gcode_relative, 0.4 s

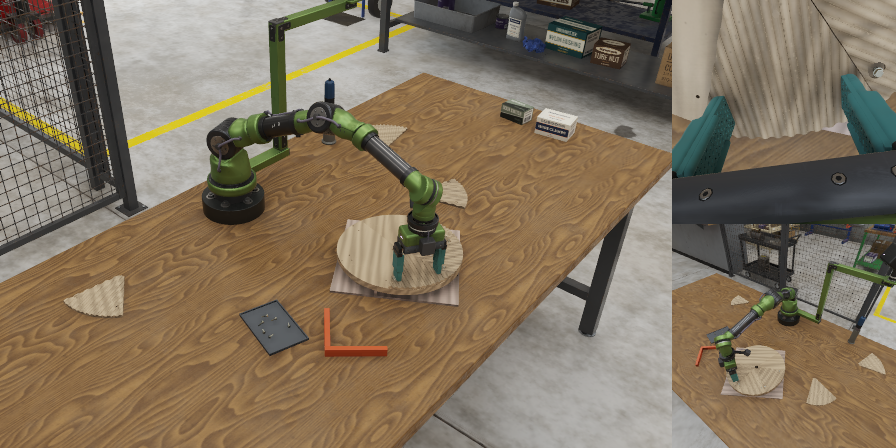R 579 49 58, -1 1 -100, 54 84 1, 88. Camera 1272 -1065 1079, -53 63 -57, 76 65 2

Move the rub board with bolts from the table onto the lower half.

G91 G1 X0.2 Y0.2 Z-1.2 A0.0 B0.0 C0.0 S94.0
